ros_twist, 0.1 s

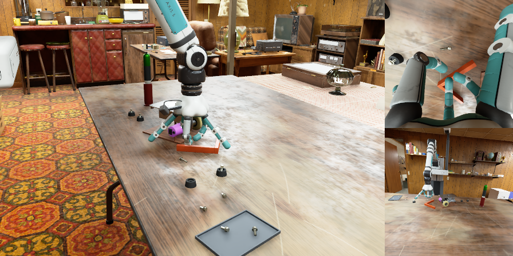R 600 -7 49, -2 -2 -100, 60 80 -2, 20, tips 0 -18 133, 112 -36 130, 10 14 133, -10 15 133, -113 -37 129. Base. Camera 230 -858 437, 38 86 -35, 92 -40 0

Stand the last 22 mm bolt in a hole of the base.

twist: {linear: {x: 0.004, y: -0.006, z: -0.005}, angular: {x: 0.03, y: 0.02, z: 0.02}}
gripper: {position: 0.020}
thumb: {thumb_x: 0.000, thumb_y: 0.000, thumb_z: 0.000}
index: {index_x: 0.000, index_y: 0.000, index_z: 0.000}
middle: {middle_x: 0.000, middle_y: 0.000, middle_z: 0.000}
ring: {ring_x: 0.000, ring_y: 0.000, ring_z: 0.000}
little: {little_x: 0.000, little_y: 0.000, little_z: 0.000}
cmd_vel: {linear: {x: 0.000, y: 0.000}, angular: {z: 0.00}}
